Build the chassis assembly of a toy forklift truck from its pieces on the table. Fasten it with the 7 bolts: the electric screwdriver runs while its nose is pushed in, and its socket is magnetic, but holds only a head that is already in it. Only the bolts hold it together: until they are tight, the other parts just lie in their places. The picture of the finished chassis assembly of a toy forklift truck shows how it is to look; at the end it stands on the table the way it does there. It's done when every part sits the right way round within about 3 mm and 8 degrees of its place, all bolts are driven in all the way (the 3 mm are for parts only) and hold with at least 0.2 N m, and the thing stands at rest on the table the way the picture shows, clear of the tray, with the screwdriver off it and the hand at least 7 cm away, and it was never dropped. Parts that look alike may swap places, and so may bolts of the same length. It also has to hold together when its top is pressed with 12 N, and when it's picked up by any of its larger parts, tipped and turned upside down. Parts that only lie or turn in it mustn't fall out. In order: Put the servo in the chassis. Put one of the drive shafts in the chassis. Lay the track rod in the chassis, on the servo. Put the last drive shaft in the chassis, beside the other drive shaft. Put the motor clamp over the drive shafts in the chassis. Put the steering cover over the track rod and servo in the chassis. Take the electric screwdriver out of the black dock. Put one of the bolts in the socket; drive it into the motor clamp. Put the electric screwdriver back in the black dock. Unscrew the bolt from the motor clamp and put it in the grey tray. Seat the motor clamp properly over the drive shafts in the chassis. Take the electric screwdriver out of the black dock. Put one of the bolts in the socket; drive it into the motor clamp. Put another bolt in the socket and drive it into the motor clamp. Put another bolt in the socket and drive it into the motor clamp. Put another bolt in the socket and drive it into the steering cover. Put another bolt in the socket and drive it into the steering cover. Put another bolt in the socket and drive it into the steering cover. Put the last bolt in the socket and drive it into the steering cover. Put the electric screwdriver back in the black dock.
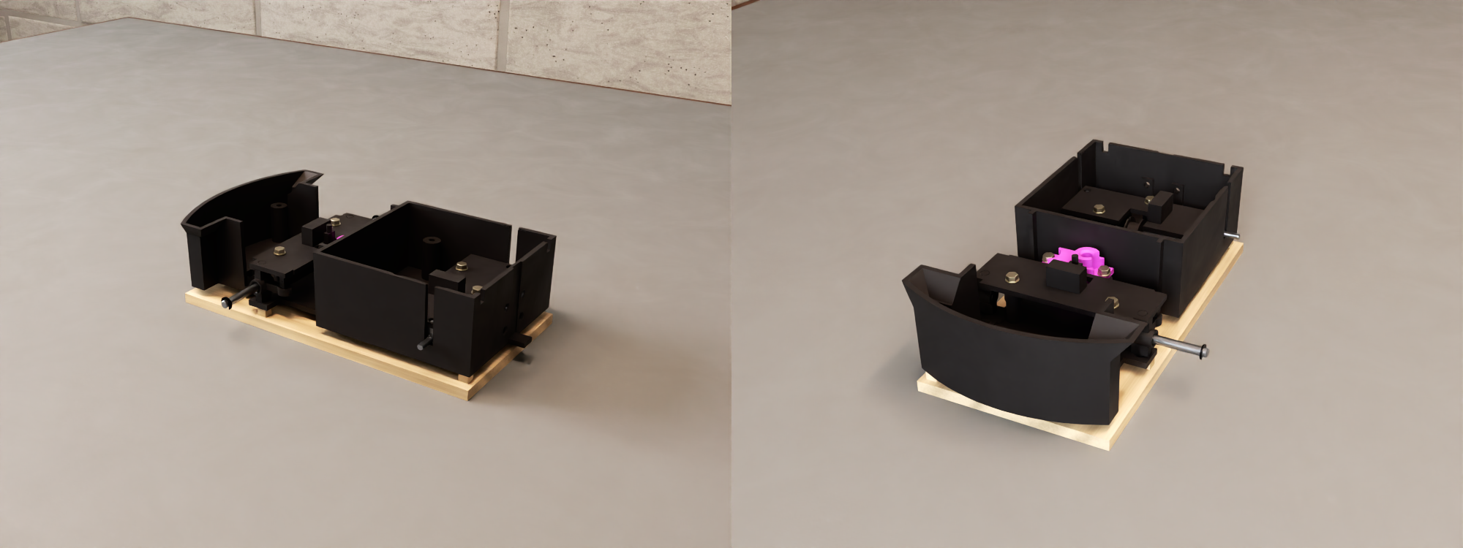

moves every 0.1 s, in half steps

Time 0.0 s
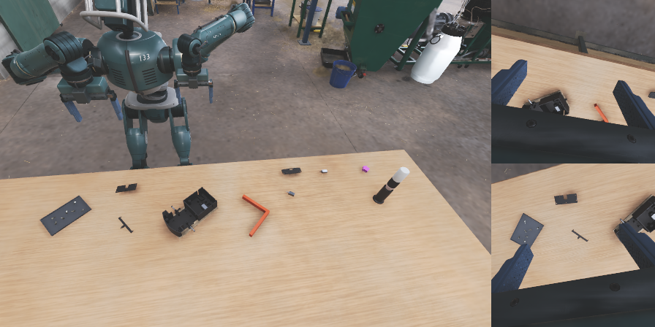C549 R386625396500600500599500516110e326602425 L452640448500600500599500516110e494582511

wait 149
R500502500 L500502500
R500512500 L500512500e500512500
R500530500e500530500 L500530500e500530500
R500546500e500546500 L500544500e500546500
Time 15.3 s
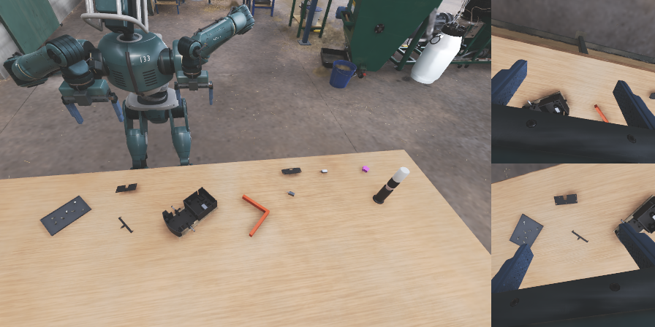C549 R386628396500600500599500516110e325605425 L452644448500600500599500516110e494585511

R500550500e501552502 L500550500e500552500
R500548500e501550502 L500550500e498552501
R500540500e501542502 L500542500e498544501
R500528500 L500528500
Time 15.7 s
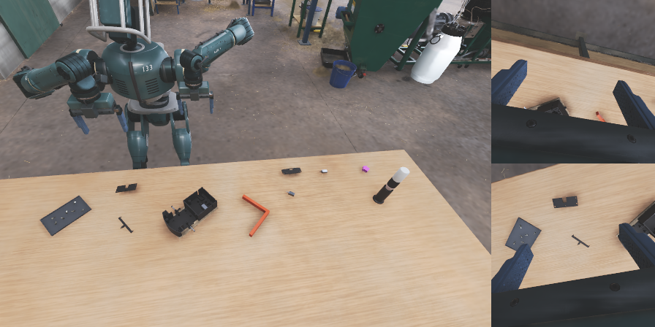C549 R386638396500600500599500516110e325616425 L452654448500600500599500516110e494595511

hold
hold
hold
hold
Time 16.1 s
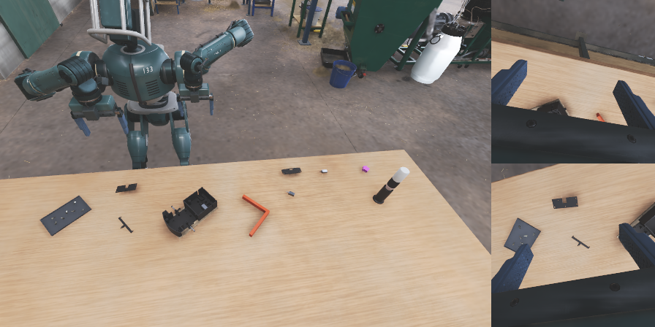C549 R386640396500600500599500516110e325617425 L452655448500600500599500516110e494596510

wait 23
L502500499
L505500497499498498500
L510502493496496497500
L515504490495496496500
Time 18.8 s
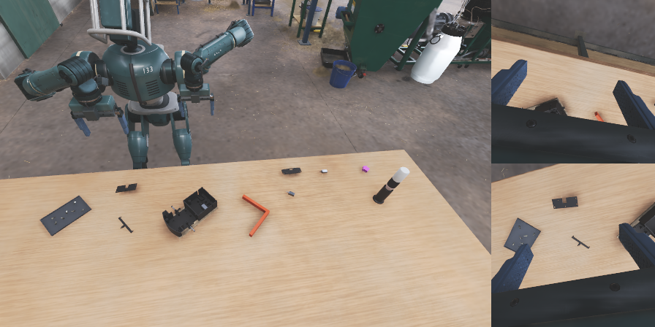C549 R386640396500600500599500516110e325617425 L453656448501600499598499518110e494596511

L522504486495494494500
L528504481492492493500
L534506478491490491500
L540506477488488490500
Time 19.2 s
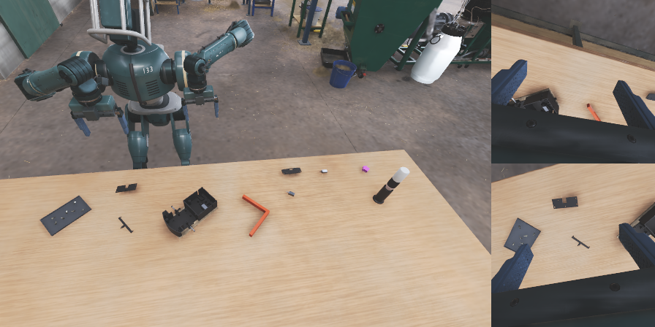C549 R386640396500600500599500516110e325617425 L458657445505600495597496522110e495596511

L547506473486486487500
L553506472485486485500
L559504470485484483500
L566502470485484483500
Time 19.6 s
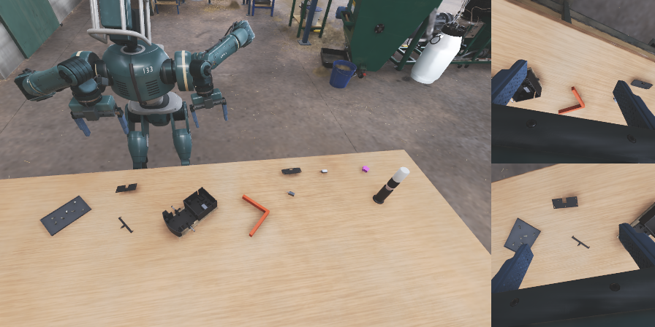C549 R386640396500600500599500516110e325617425 L470658438518597485593489535110e495597512

L574502469482484482500
L578502469480482479500
L585498472479482477500
L588496475478482475500
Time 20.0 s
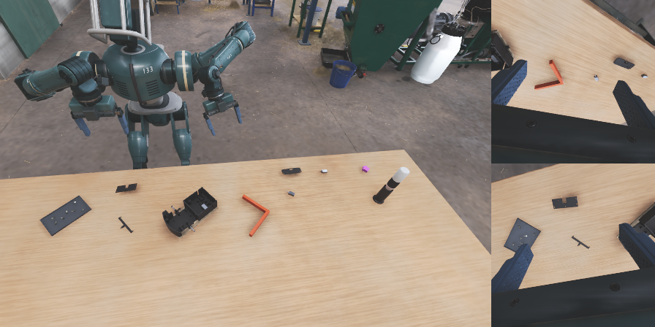C549 R386640396500600500599500516110e325617425 L487658431534591475585481549110e497599514

L594494476478482475500
L595490478477484473500
L598488481478486471500
L598486485477486469500
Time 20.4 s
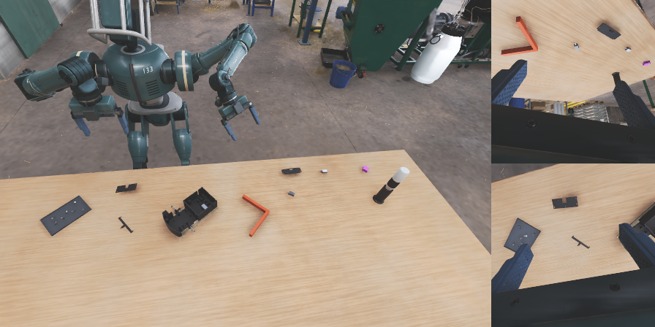C549 R386640396500600500599500516110e325617425 L507657426554577466574475562110e498601516

L600482489476488467500e506508511
L597480492476490467500
L593478497478492466500e506510511
L588480500481496467500
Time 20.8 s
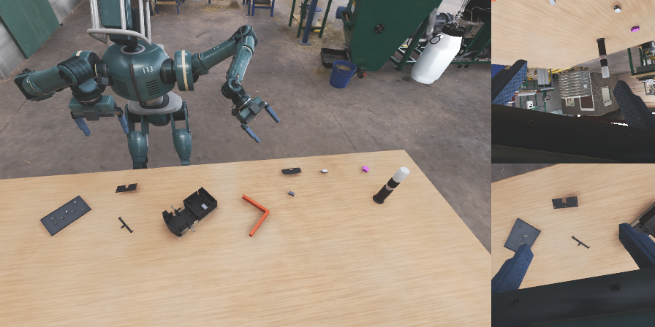C549 R386640396500600500599500516110e325617425 L529653424573556460562470572110e500604518

L584476502482498464500e506512511
L579478504484502465500e505510509
L572480503486504464500e506512511
L561484505489508465500e507516510
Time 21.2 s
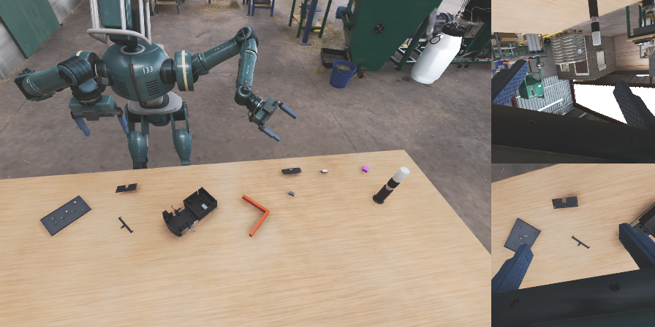C549 R386640396500600500599500516110e325617425 L546648425584530454554464576110e501606521

L552490505493512465500e506516512
L544492507496514466500e506516512
L536502504499518467500e508516512
L526510502502522470500
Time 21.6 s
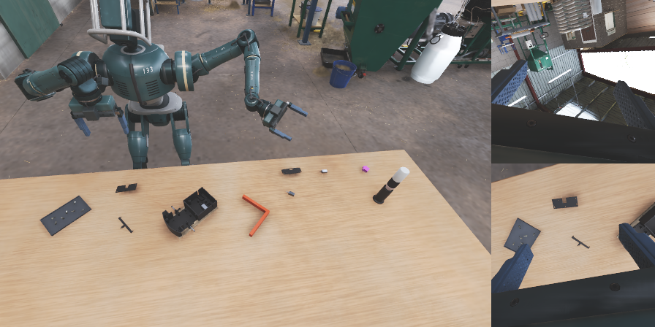C549 R386640396500600500599500516110e325617425 L555647426584510446552455573110e503610524

L520520503506524472500e506518512
L513530503509526475500
L507542505515528477500
L507558510522530482500
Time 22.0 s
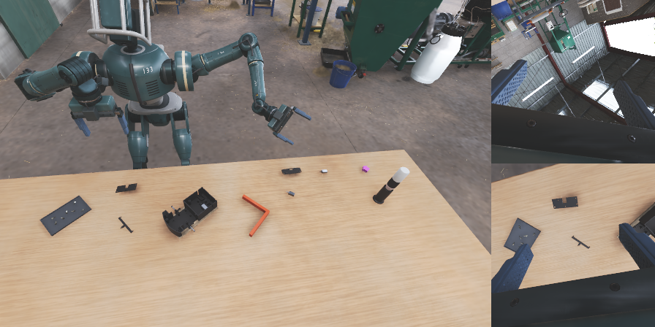C549 R386640396500600500599500516110e325617425 L559652427573497431554440560110e504614527

L516576514530528489500e509536527
L530584518535524498500e512550532
L538578516532516506500e510552528
L539564514528510510500e508548520
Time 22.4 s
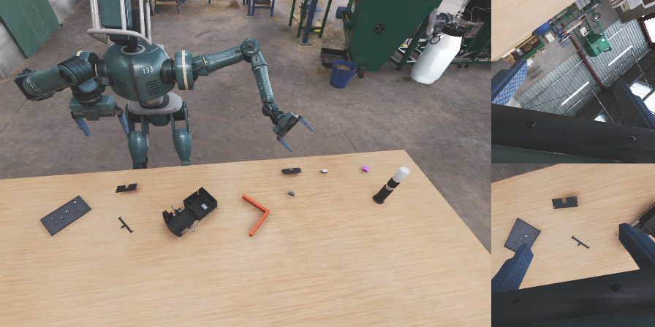C549 R387640396500600500599500516110e325617425 L564668430558510419559427534110e506623532

L532552506523508515500e509546513
L524546499520510517500e508544507
L514542493520512517500
L506542490520514517500
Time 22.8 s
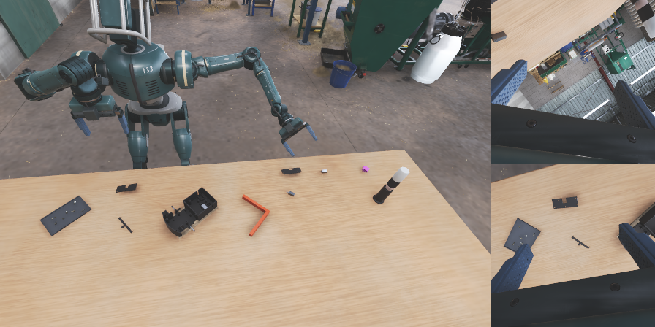C549 R386640396500600500599500516110e325617425 L570681430548532418570430514110e508633534

L499540489520518517500
L489542488519520515500
L485542488521522514500
L482546491524524512500
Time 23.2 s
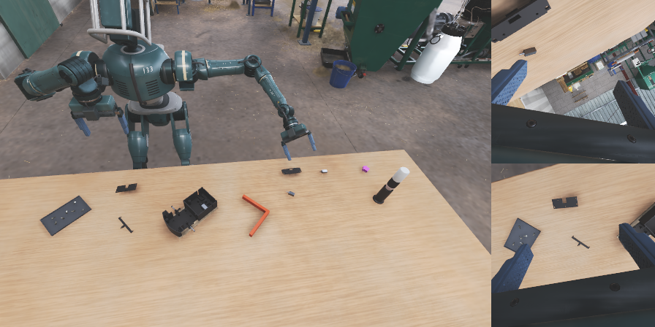C549 R386640396500600500599500516110e325617425 L568690428531549419578438493110e510641531

L479548495528524510500
L479550502531524507500
L480550510532524506500
L483544515534522505500
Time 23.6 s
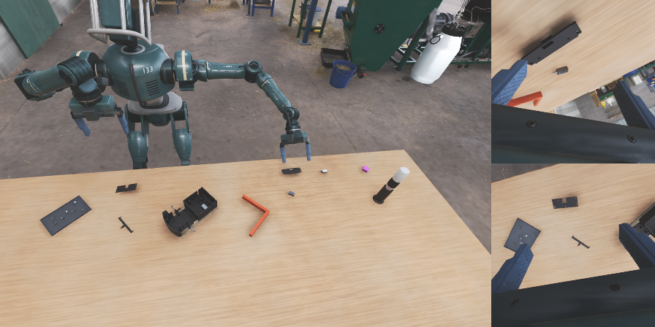C549 R386640396500600500599500516110e325617425 L564700428514568428578448466110e511645524

L486540521536520504500
L490532528536518504500e501502468
Re500500500 L494524532535516502500
L500514534534512500500e501492468
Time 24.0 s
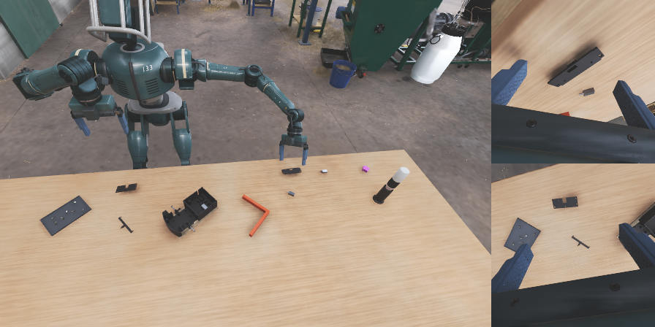C549 R387639396500600500599500516110e325616424 L562707433504583444573460445110e511647518

Re504506503 L502510535534510500500
L505494536531510500500e500480470
Re504506503 L505498540532508501500
L509484534527506500500e500478473
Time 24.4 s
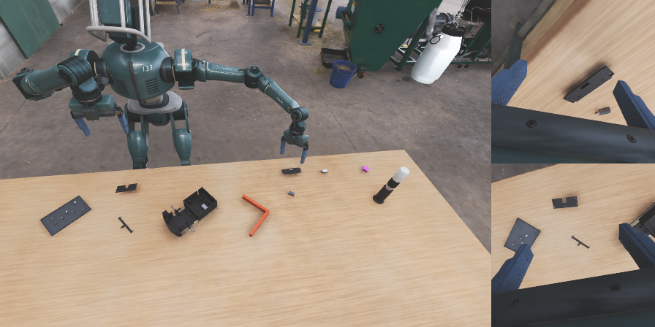C549 R387639396500600500599500516110e325616424 L563707441499595468568477430110e511645512

Re504506503 L508488537527504500500
L509478531522502500500e499478480
Re504506503 L509482534522500500500
L508476528520500499500e499478485
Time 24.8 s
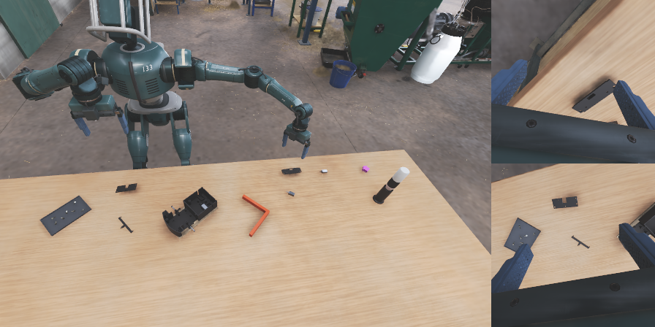C549 R386639396500600500599500516110e325616424 L564703449499599486566490426110e511642508

Re504506503 L507484526518500500500
L506480520513500500500e498482488
Re504506503 L504488521511498499500
L502486512506500499500e497484495
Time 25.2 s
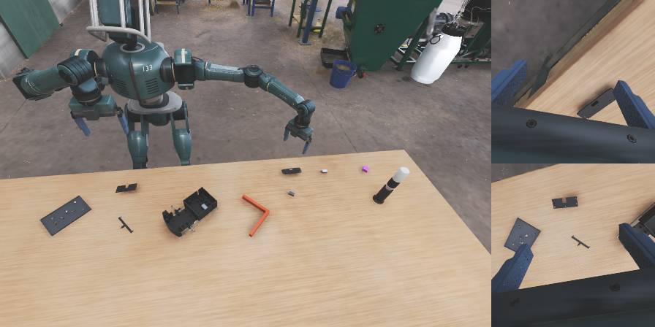C549 R387639396500600500599500516110e325616424 L566699453500600496567497426110e511640506

L502494512507500501500
L502490504
hold
L501502502
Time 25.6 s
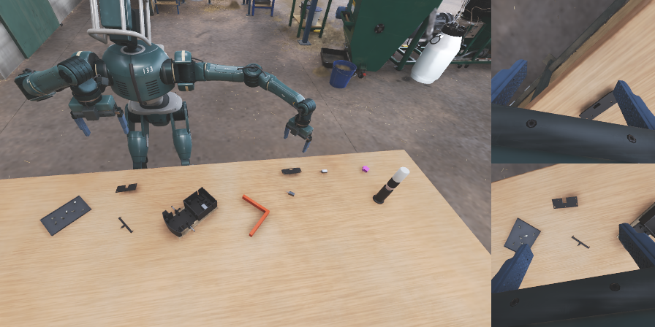C549 R386640396500600500599500516110e325617425 L566698455500600500567500426110e510639505

hold
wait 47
B501501500
B502504500
B503508500
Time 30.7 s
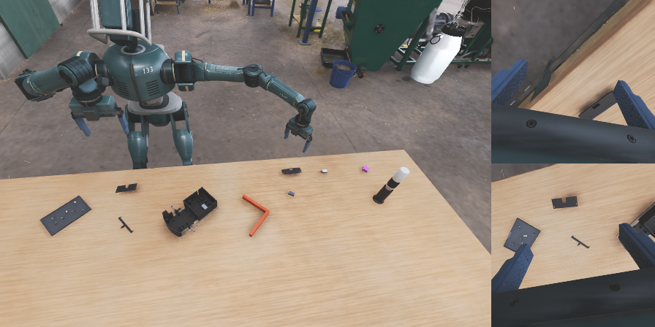C549 R387640395500600500599500516110e326617424 L567698455500600499567500426110e511639505

B504512500
B506516500
B508520500
B509523500
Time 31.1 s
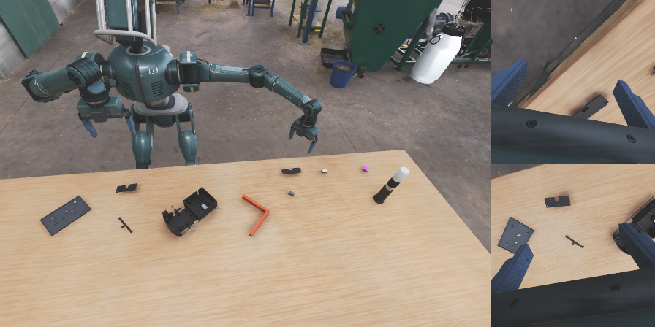C549 R394640394500600500599500516110e333617423 L573698454500600499567500426110e518639504

L502500499 B510525501
B511528501
B512530500
B513532500
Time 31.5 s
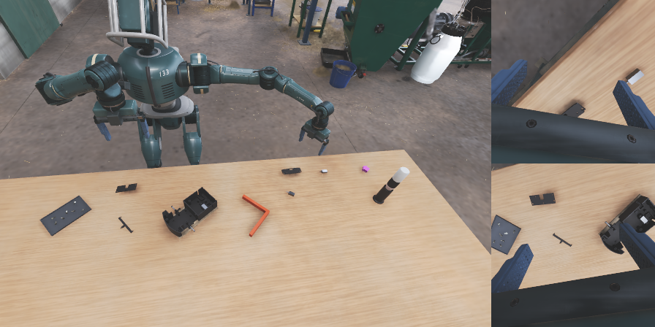C549 R405640392500600500599500516110e345617420 L584698452500600499567500426110e530639501

B514534500
B514536500
B515537500
B515538501
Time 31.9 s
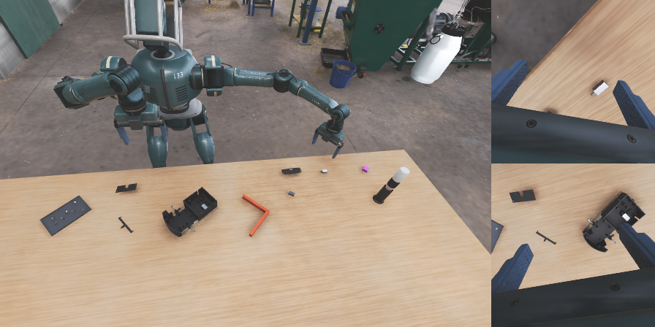C549 R423640388500600500599500516110e362617417 L602698448500600499567500426110e547639497

B515539501
B515539500
B516539500
B516538501
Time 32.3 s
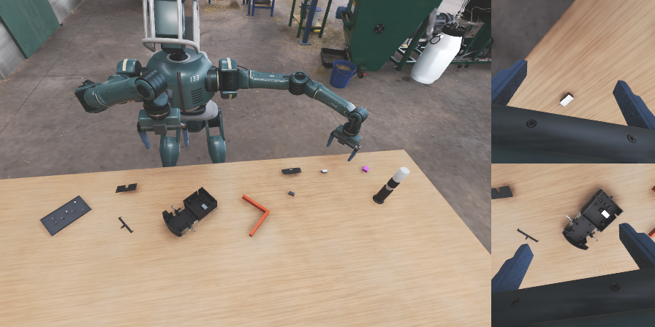C549 R441640384500600500599500516110e380617413 L620698444500600499567500426110e564639494

B515538501
B514536500
B513534500
B513532500
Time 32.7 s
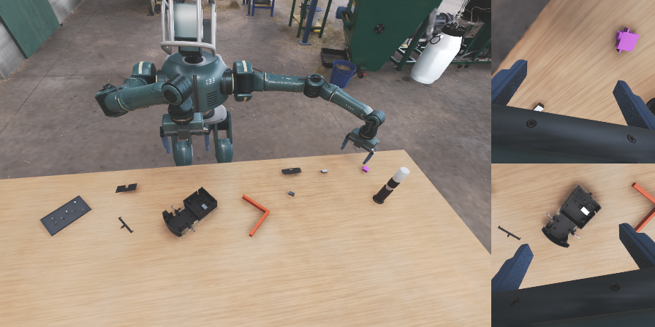C549 R456640381500600500599500517110e396617409 L635698441500600499567500426110e581639490

B512530500
B511528500
B510525501
B509522501
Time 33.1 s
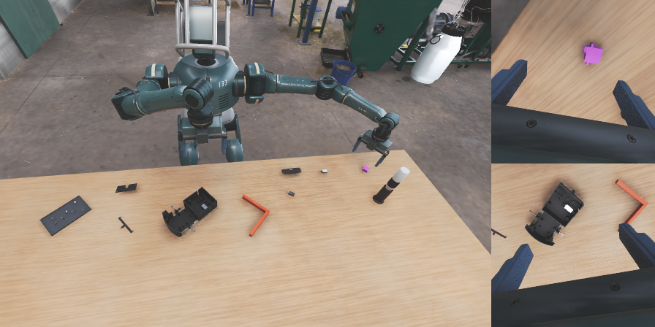C549 R471640378500600500599500517110e409617406 L650698438500600499567500426110e594639487

B507519500
B506516500
B505512500
B503508500
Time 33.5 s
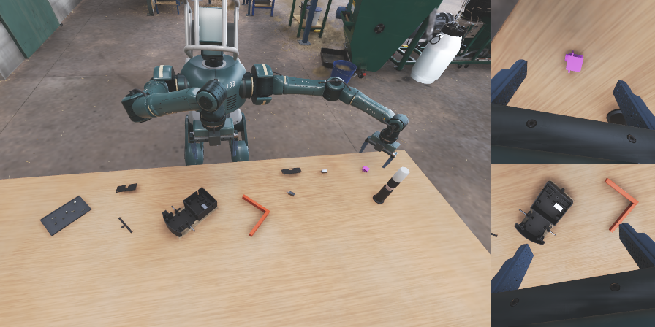C549 R478640376500600500599500517110e417617404 L658698437499600499567500426110e601639486

B502504500
hold
hold
hold
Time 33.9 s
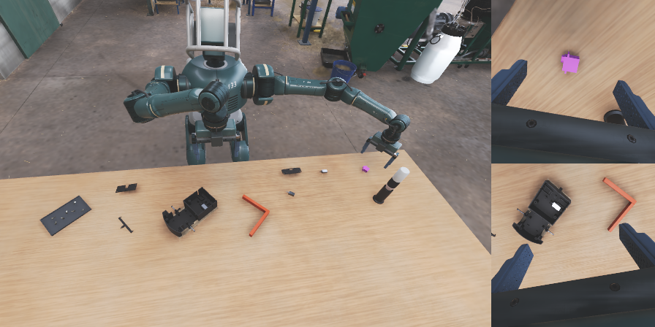C549 R479640376500600500599500517110e418617404 L659698436500600500567500426110e602639486

hold
hold
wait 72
L500502500500500500487
L500506500
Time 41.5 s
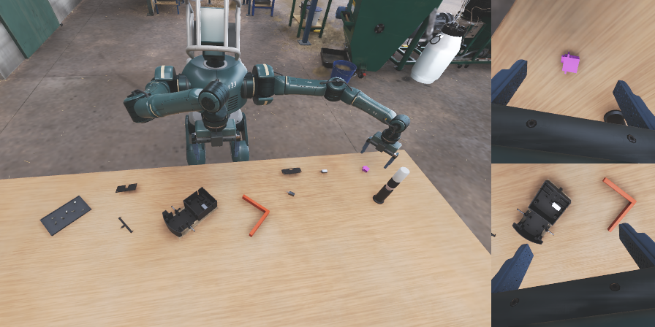C549 R479640376500600500599500517110e418617404 L659698436500600499567500426106e603639486

L499512498500498500474
L497516499
L496516500500500500478
L496516502
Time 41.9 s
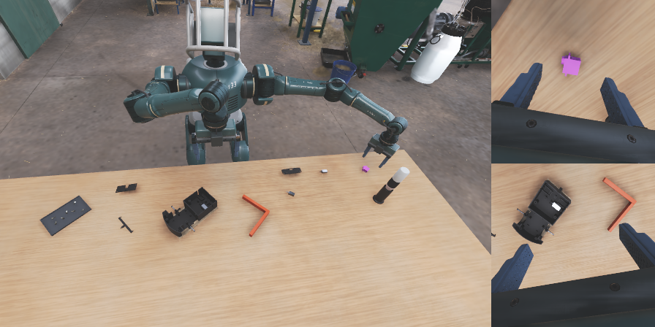C549 R479640376500600500599500517110e418617404 L658702436500600500568500426071e603640486

L498516501500498500482
L497516499
L497516499500498500483
L497518499
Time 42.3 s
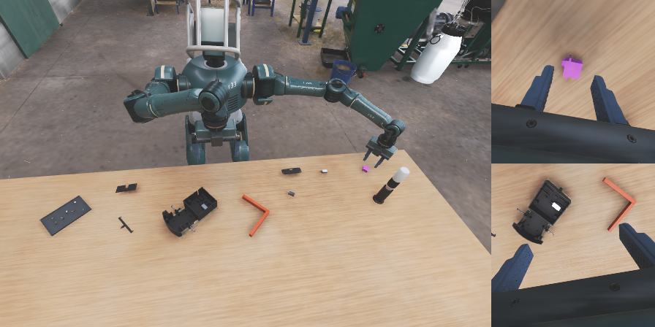C549 R479640376500600500599500517110e418617404 L657705436500600500569500427044e603641486

L497524499500498500494
L496534500
L496542502500498500500
L498538501
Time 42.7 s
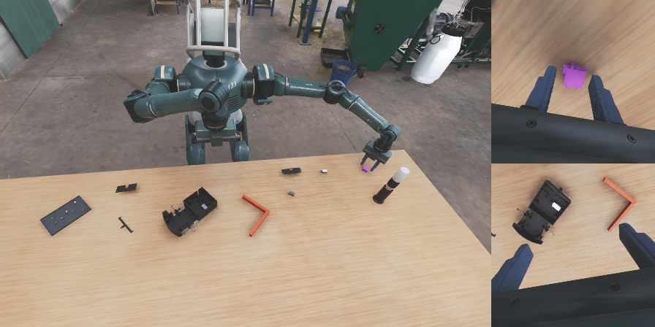C549 R479640376500600500599500517110e418617404 L657712436500600500569500428042e603642486

L500528500
L500514500
L500504500500500500503
hold
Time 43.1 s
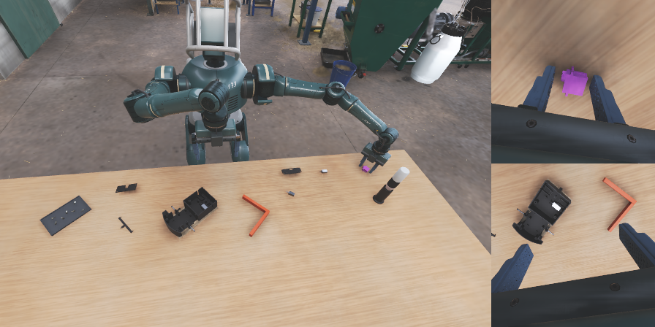C549 R479640376500600500599500517110e418617404 L657716436500600500570500428045e603643485

L500498500500500500496
hold
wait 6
L500500500500500500496
hold
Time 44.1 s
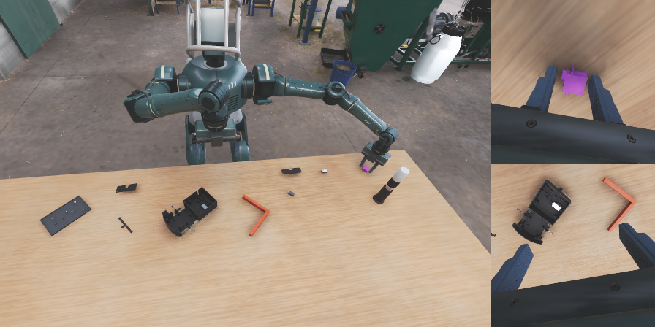C549 R479640376500600500599500517110e418617404 L657715436500600500570500428040e603643485

L500500500500500500496
L500500500500500500496
L500500500500500500496
L500500500500500500496
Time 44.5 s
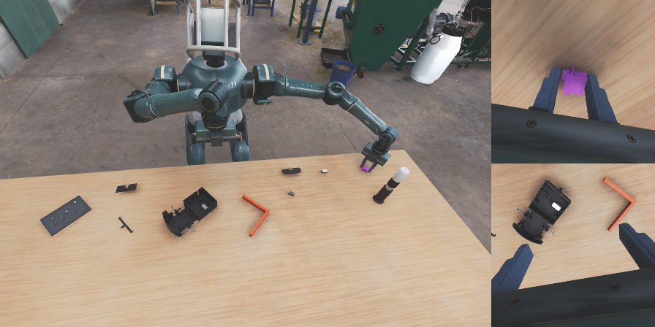C549 R479640376500600500599500517110e418617404 L657715436500600500570500428032e603643485

L500500500500500500496
L500500500500500500496
hold
L500500500500500500496
hold
hold
L500500500500500500505
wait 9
R500500500500508500500 L500496500
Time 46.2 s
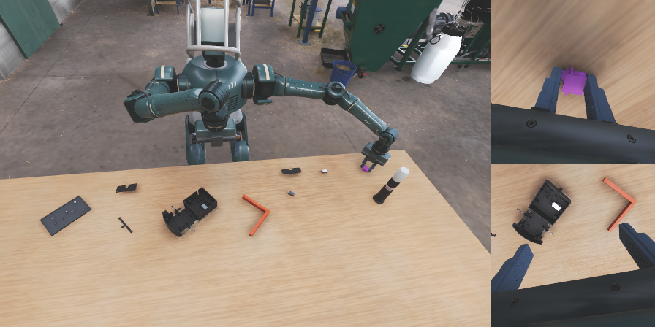C549 R479640376500600500599500516110e418617404 L657715436500600500570500428029e603643485

R500500500500528500500e495482507 L500480500
R500500500500550500500e489462514 L495464498
R500498500500568500500e489450522 L482448496500498504500
R500500500500580500500e492450524 L461446493502498508500
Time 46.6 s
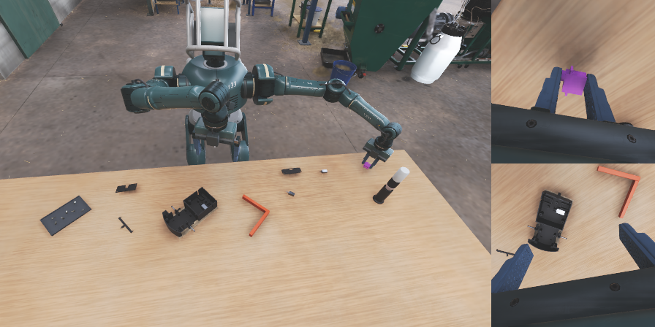C549 R480640376500600501598500483110e416610407 L655708436498600499570501429029e603641488

R500500500500584500500 L428462488503498514500
R500498500499586498500 L404476484503498519500
R500500500499586498500 L396484482503496523500
R499500498500580500500 L395486480503496523500
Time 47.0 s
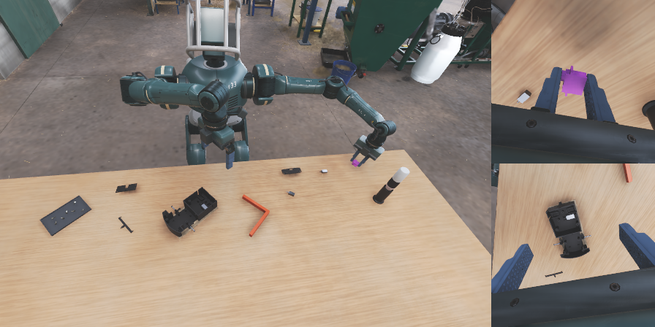C549 R480640376501600500569500428110e416606409 L637702433487599501571511430029e603641494

R500500500500568500500 L394484478503496523500
R500502504499550498494e493488508 L394484478503496523500
R500510513494530497500 L396484482503496523500
R501518524488520495486 L394484483504496525500
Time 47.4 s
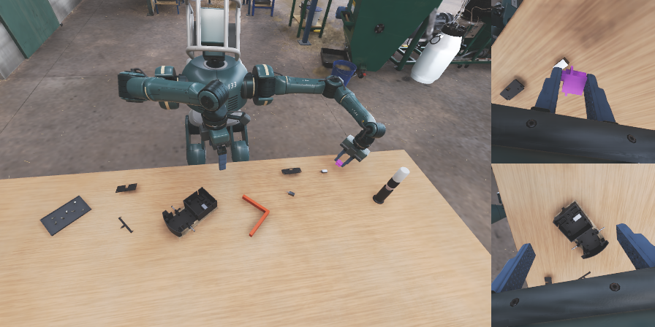C549 R480641378502600497534496406100e414603411 L612698428469595503570525433029e603642497

R502530539484520490500 L394484483504496525500e500492496
R503536550482524487487 L395484480503496523500
R502538555481524485500 L394482478505496522500
R503540557481524485486 L395486480505496522500
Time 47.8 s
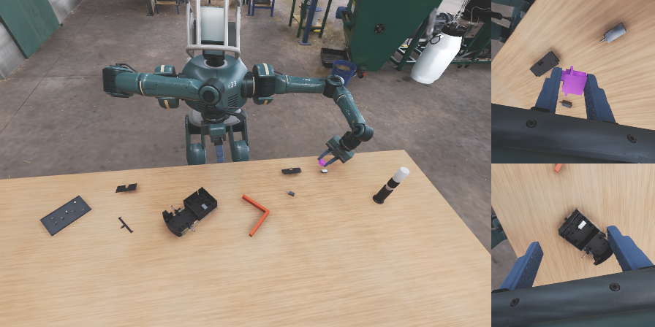C549 R480649388509598482517481403078e403601413 L589694424454589505567538436029e603641496

R504538556480526483500 L391486477503496523500
R503538557482526482486 L390486478503498523500
R500538556482526482500 L391484477506498524500e497488472
R499538555484524481490 L394484478506496524500
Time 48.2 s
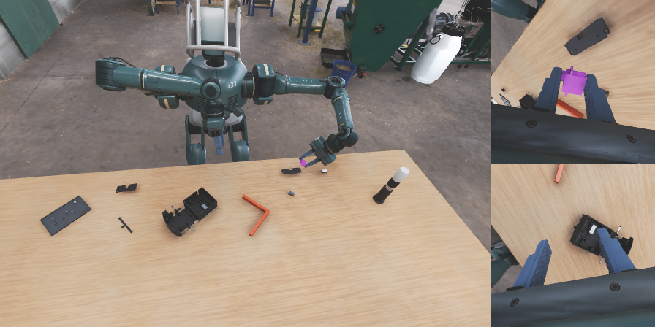C549 R481657400516592465495466406055e397598416 L566691420440580508561551439029e603640491

R501536554485522479500 L395484480505496522500
R500532547485522481500 L392486482505496522500
R500526536490518485500 L392486479505496522500
R503516523493510490500 L395486480505496522500e491488457
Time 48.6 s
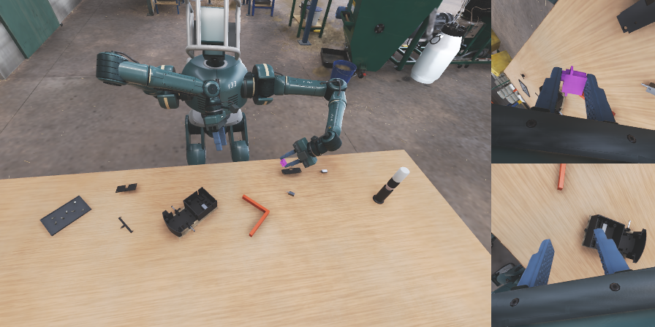C549 R481664409522586454477459412052e398594419 L543688416428569509553562443029e602638484

R504508512497504495500e508492507 L395486480505496522500
L395482480505496522500
L398480481505498522500
L396480482505498522500
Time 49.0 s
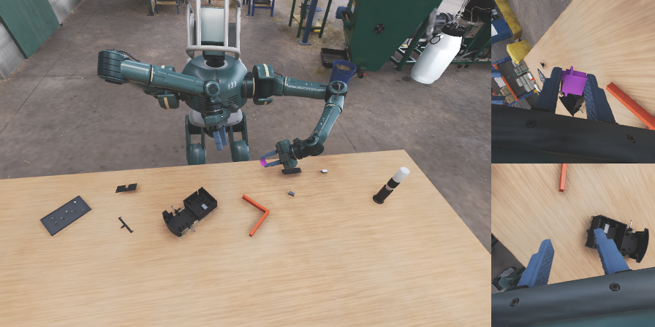C549 R481664410523585453476458412052e399593420 L524684412419558510545571446029e599636473

L395480480505496522500
L396480477505496522500
L400480477505498522500
L400482477505498522500
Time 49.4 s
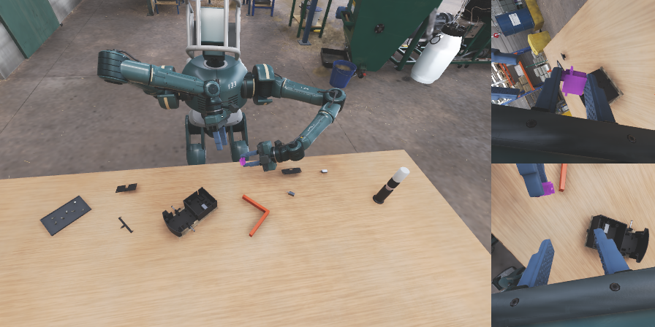C549 R481664410523585453476458412052e399593420 L499679408410543511532581450029e594637460

L406484479504496521500
L419486483505496518500
L443492486505498513500
L466496491502498508500
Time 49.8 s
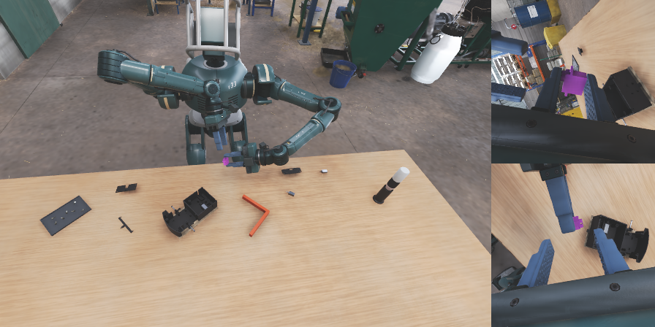C549 R481664410523585453476458412052e399593420 L484677405406533512524585453029e588641450

L486498494
hold
hold
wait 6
R500500500500500500503
